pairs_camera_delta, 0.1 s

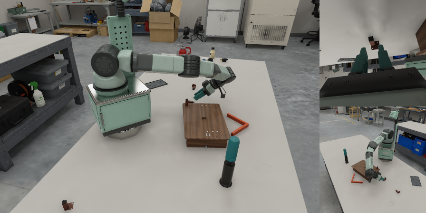R 226 -62 1331, -68 51 52, -25 51 -82, 28. Camera 697, -2 -85 -52

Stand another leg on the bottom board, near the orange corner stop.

position x=-4 y=+4 z=+4
